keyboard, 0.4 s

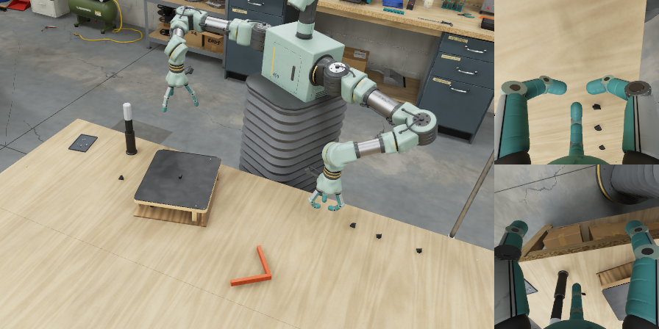R -225 991 1687, 0 100 0, 44 0 -90, 142, tips 0 -82 147, 72 41 146, -71 41 147. L 366 1088 1181, 1 100 1, 14 -1 99, 32, tips 0 24 133, 21 -12 132, -21 -13 132. Base. Camera 1162, 5 61 79, 100 -8 0

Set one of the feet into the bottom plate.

L> d75 f17 s14 e14 j1
